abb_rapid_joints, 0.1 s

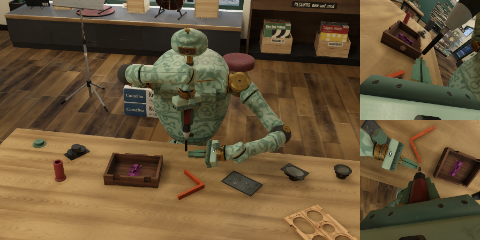R joints 134 3 -88 77 -108 122 -1, 508 38 255, 1 0 -100, 57 -82 1, 31. L joints 63 46 -53 104 -68 63 -64, 507 62 97, -9 -97 -22, -92 0 39, 2. Torso joints 156. Base. Camera 1918 236 1089, -86 -14 -50, -16 99 1
T_ROB_R: MoveAbsJ [134.0,3.4,-88.2,77.4,-107.9,121.9,-0.6], vmax, fine, tool0;
T_ROB_R: g_MoveTo 31.4;
T_ROB_L: MoveAbsJ [62.5,46.2,-52.6,104.0,-67.7,62.9,-63.9], vmax, fine, tool0;
T_ROB_L: g_MoveTo 2.0;
Set_torso [156.3];
Set_base [0.0,0.0,0.0];

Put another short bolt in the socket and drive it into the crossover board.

T_ROB_R: MoveAbsJ [133.6,2.4,-87.8,76.4,-108.7,122.5,8.1], vmax, fine, tool0;
T_ROB_R: g_MoveTo 25.4;
T_ROB_L: MoveAbsJ [62.1,46.2,-52.3,104.1,-67.4,62.8,-64.5], vmax, fine, tool0;
T_ROB_L: g_MoveTo 0.0;
Set_base [0.0,0.2,0.0];
